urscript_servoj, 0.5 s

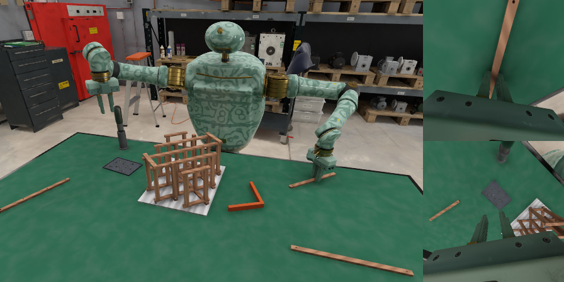R joints 127 77 -89 107 -134 143 -72, 438 -421 273, 0 0 -100, -74 67 0, 25. L joints 105 100 -115 126 100 -85 0, 327 447 14, 0 0 -100, -81 -59 0, 14. Torso joints 218. Base. Camera 1252 193 628, -86 -19 -47, -22 97 2
servoj([2.2079, 1.3432, -1.5545, 1.8659, -2.3385, 2.4954, -1.2562]) # right
rq_move(196) # right
servoj([1.8333, 1.7442, -2.0085, 2.2075, 1.7410, -1.4783, -0.0045]) # left
rq_move(223) # left
set_torso([0.218])
set_base([0.000, 0.000, 0.0000])

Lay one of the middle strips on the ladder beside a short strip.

servoj([2.2102, 1.3429, -1.5563, 1.8656, -2.3384, 2.4958, -1.2566]) # right
servoj([1.8705, 1.7694, -1.9699, 2.2301, 1.8119, -1.5664, 0.0150]) # left
rq_move(254) # left
